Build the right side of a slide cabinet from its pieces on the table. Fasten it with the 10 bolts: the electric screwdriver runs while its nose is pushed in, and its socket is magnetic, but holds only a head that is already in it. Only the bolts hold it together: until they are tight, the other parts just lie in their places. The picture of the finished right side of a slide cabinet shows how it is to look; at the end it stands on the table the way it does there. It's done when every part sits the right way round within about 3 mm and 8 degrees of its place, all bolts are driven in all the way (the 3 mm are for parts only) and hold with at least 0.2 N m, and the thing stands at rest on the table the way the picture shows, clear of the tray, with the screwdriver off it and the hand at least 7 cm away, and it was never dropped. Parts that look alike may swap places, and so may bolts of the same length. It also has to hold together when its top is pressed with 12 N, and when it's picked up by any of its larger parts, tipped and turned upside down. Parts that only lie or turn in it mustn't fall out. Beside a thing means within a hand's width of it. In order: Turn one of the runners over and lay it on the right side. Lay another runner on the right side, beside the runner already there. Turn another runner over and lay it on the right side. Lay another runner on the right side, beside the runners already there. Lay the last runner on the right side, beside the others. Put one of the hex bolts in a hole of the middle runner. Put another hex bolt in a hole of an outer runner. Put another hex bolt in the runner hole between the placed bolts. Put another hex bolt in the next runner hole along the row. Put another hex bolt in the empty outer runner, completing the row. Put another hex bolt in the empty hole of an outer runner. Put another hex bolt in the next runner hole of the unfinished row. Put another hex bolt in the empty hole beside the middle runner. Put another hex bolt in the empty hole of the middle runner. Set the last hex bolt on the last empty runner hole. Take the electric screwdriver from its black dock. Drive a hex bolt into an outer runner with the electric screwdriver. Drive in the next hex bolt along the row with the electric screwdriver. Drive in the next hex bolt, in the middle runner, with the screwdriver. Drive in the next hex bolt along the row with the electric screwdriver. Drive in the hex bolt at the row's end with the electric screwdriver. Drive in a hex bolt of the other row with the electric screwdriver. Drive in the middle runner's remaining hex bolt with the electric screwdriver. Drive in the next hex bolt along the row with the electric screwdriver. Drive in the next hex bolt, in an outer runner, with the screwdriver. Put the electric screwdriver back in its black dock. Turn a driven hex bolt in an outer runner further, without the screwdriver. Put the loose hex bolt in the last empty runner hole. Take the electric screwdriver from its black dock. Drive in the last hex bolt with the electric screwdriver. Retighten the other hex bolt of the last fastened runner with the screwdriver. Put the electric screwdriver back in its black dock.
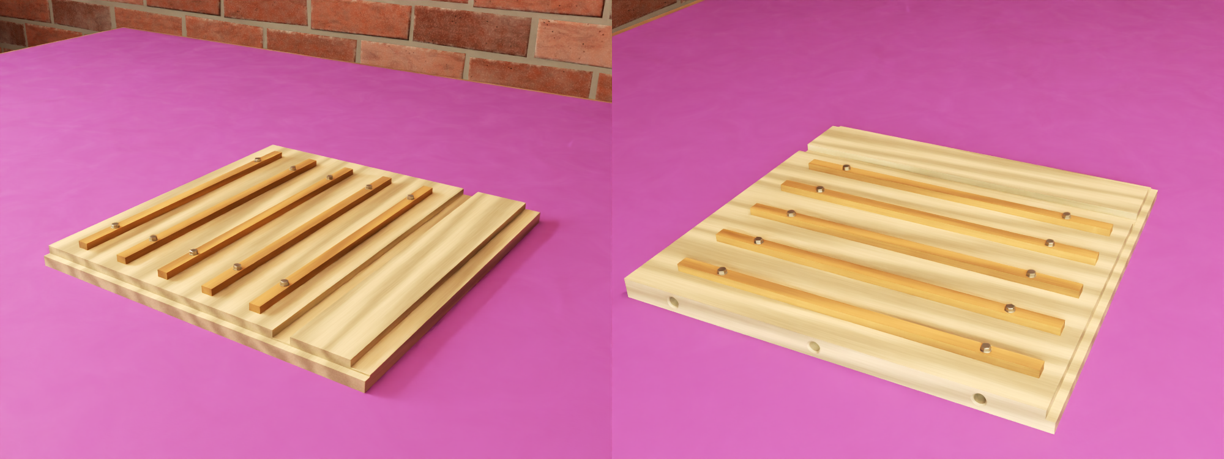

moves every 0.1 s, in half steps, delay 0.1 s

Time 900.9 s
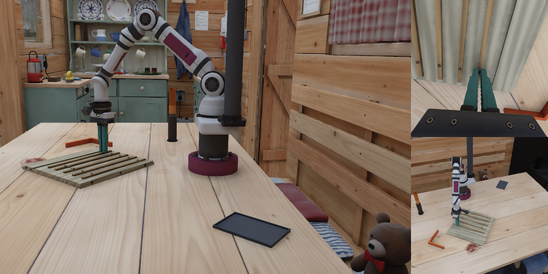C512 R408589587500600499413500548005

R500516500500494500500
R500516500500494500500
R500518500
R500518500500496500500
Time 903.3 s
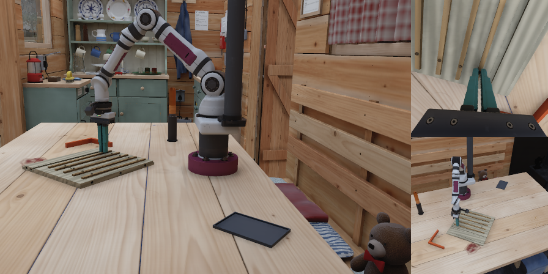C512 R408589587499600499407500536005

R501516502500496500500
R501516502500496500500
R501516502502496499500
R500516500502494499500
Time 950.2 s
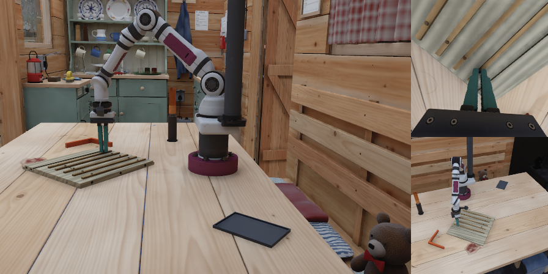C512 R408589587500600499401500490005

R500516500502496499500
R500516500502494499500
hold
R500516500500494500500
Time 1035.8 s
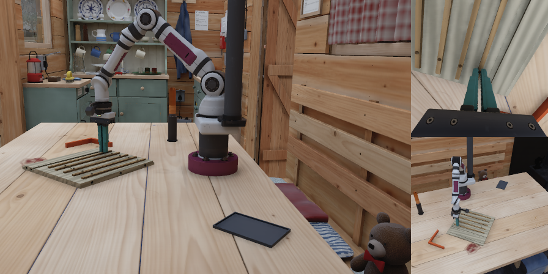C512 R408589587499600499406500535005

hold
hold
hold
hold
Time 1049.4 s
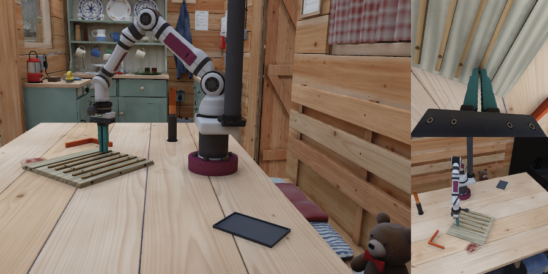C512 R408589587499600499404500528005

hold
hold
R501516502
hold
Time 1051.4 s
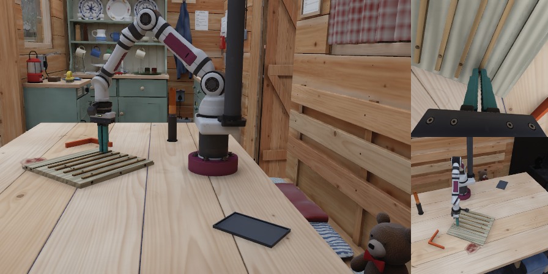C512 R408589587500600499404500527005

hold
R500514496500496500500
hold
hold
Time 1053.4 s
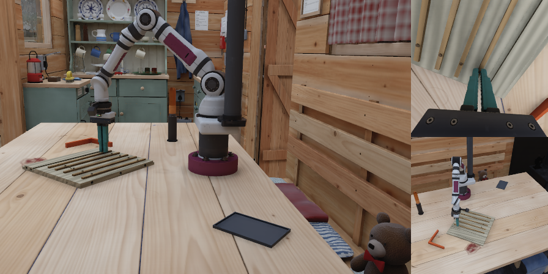C512 R408589587500600499403500524005

hold
hold
hold
R499516498498498501500
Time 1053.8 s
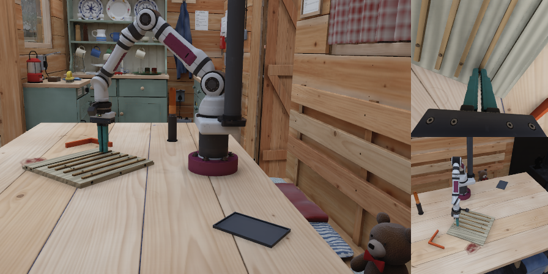C512 R408589587500600499403500524005

hold
hold
hold
hold
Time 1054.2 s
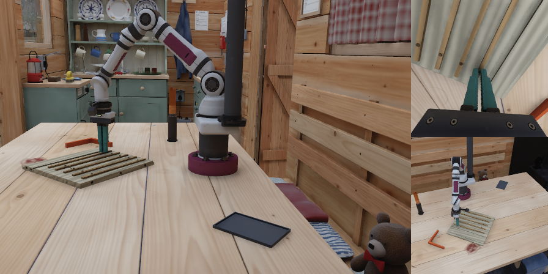C512 R408589587500600499403500524005

hold
hold
hold
hold
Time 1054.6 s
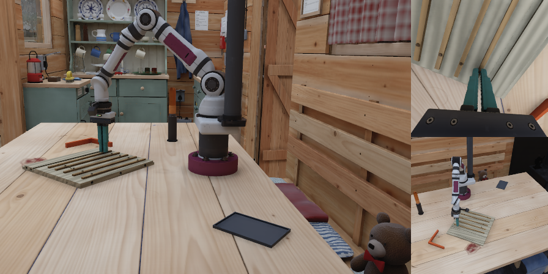C512 R408589587500600499403500523005

hold
R501516497500498500500
hold
R500516496
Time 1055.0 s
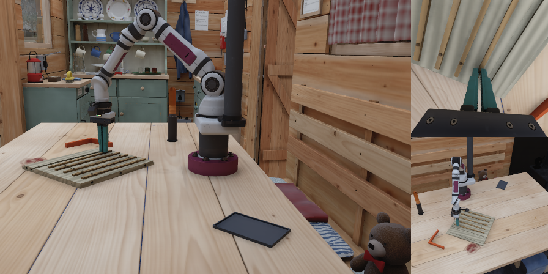C512 R408589587500600499403500523005

hold
hold
hold
hold
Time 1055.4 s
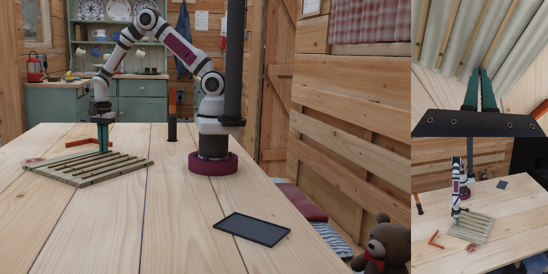C512 R408589587500600500403500523005

hold
hold
hold
hold
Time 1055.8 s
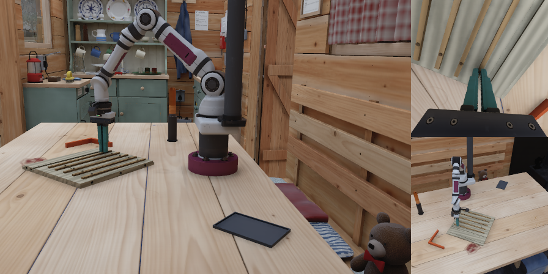C512 R408589587500600500403500523005

hold
hold
R498516496498498501500
hold
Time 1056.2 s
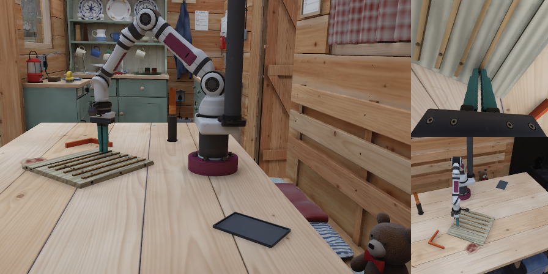C512 R408589587500600500403500523005

hold
hold
hold
hold
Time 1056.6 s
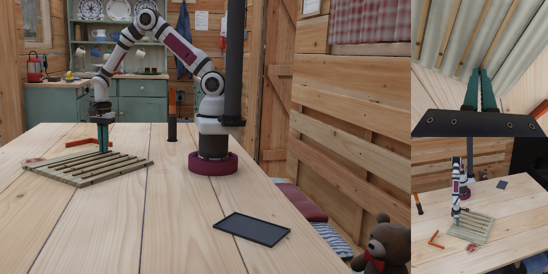C512 R408589587500600500402500522005

R501516497
hold
hold
hold
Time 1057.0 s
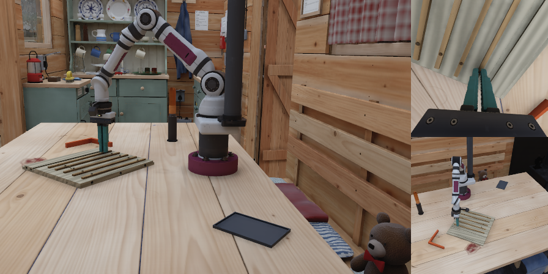C512 R408589587500600500402500522005

hold
hold
hold
hold
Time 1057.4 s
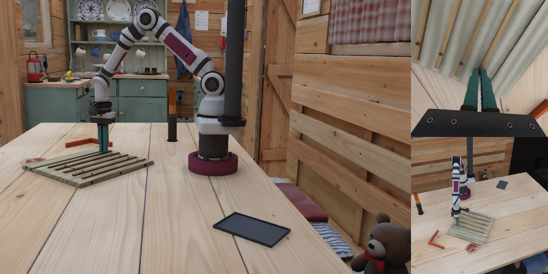C512 R408589587500600500402500522005

R501516497499498498500
hold
R501514497
hold
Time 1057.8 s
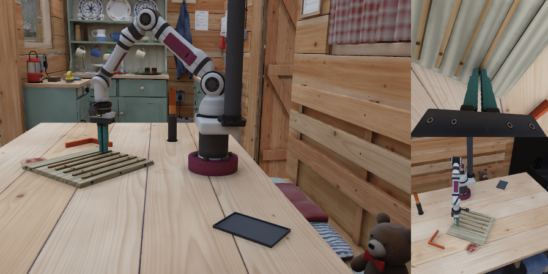C512 R408589587500600500402500521005

hold
R499516498
hold
hold
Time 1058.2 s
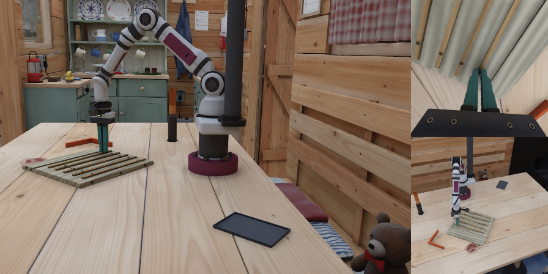C512 R408589587500600500402500521005

hold
hold
hold
hold
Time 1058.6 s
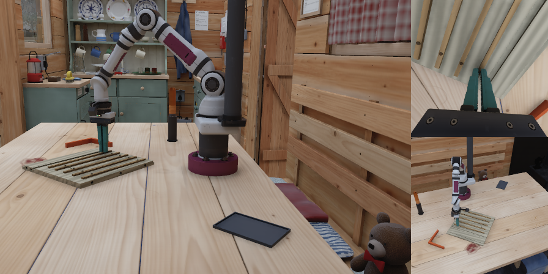C512 R408589587501600500402501521005

hold
hold
hold
hold
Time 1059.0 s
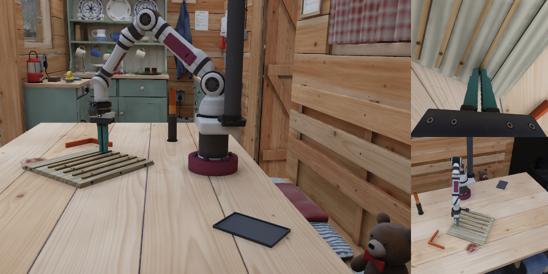C512 R408589587501600500402501521005

hold
hold
hold
R499516498498498501500
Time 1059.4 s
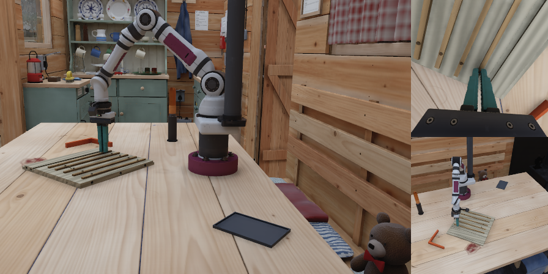C512 R408589587501600500402501521005

R498516501498496501500
hold
R498516501499496503500
R498516501501496502500
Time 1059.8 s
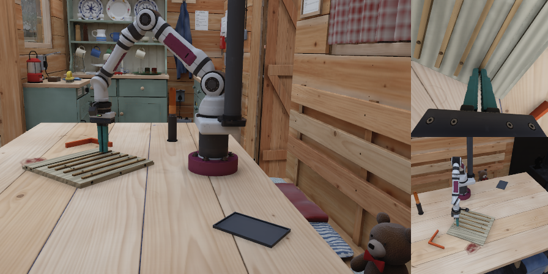C512 R408589587501600499402501520005

hold
R497516499500498500500
hold
R498516501
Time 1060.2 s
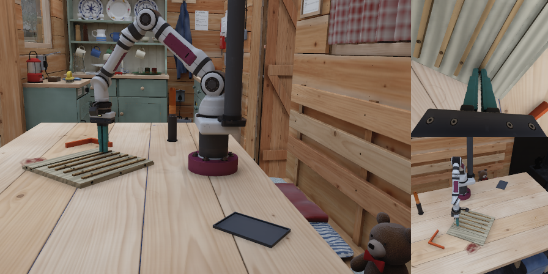C512 R408589587500600499402500518005

hold
hold
hold
R498516501500498500500
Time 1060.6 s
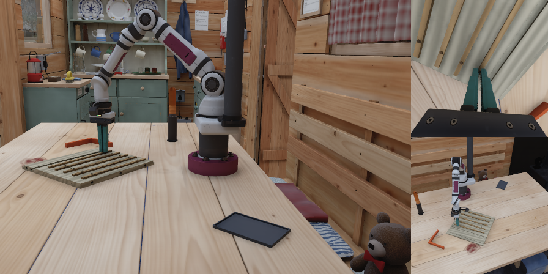C512 R408589587500600499402501518005

hold
hold
hold
hold
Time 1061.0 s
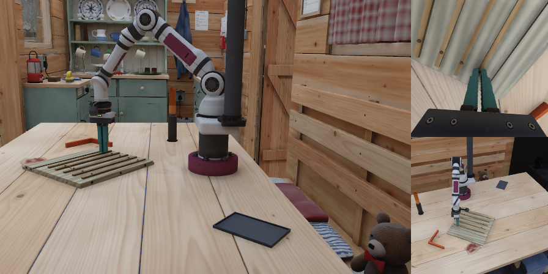C512 R408589587501600499402501517005

hold
R498516501501498502500
hold
hold
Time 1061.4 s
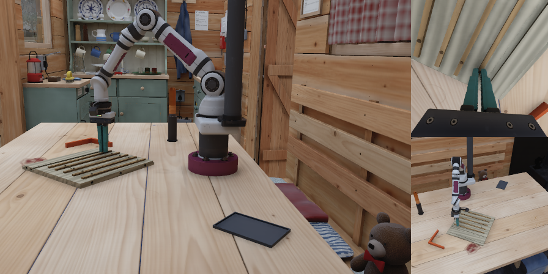C512 R408589587501600499401501517005

hold
hold
hold
hold
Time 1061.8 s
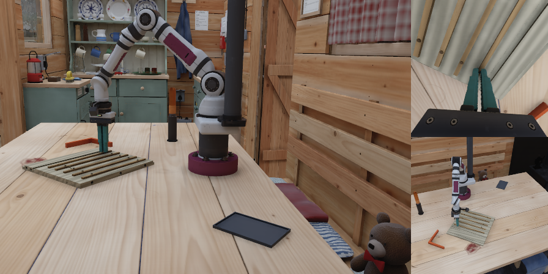C512 R408589587500600499401500517005

hold
R498516501500498500500
hold
hold
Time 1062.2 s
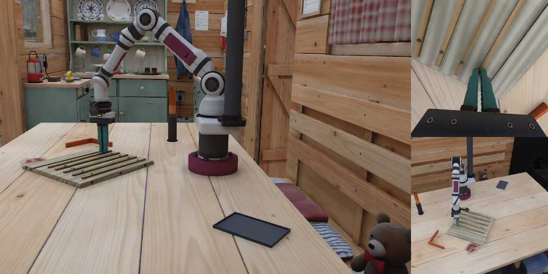C512 R408589587500600499401501517005

hold
hold
hold
hold
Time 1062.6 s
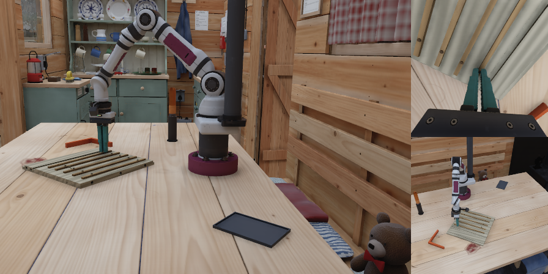C512 R408589587501600499401501516005

hold
hold
R498516501499498503500
hold
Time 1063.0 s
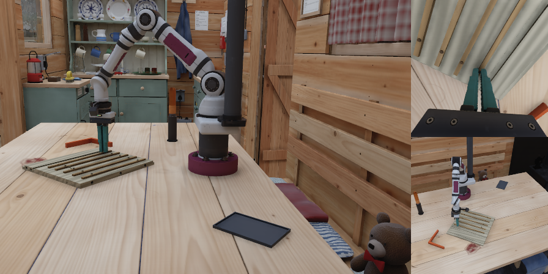C512 R408589587501600499401501516005

hold
R497514499500498500500
hold
hold
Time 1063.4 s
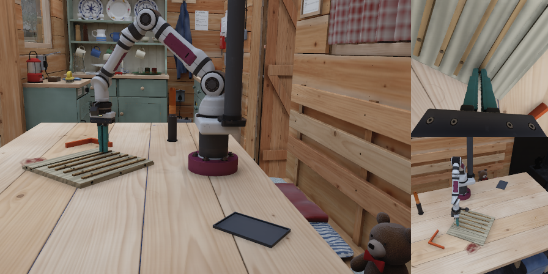C512 R408589587500600499401501515005

hold
hold
hold
hold
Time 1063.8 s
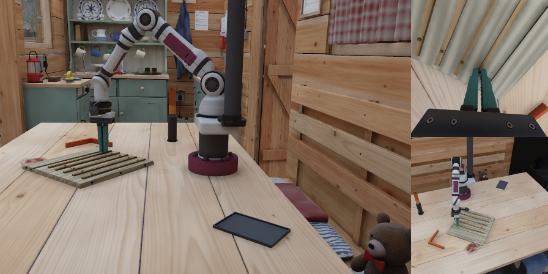C512 R408589587500600499401501515005

hold
hold
hold
R497514499500498500500
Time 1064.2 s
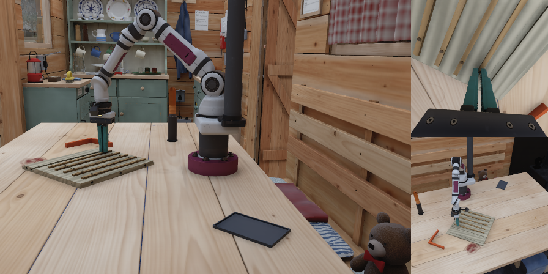C512 R408589587500600499401501515005

hold
hold
R497516499
hold
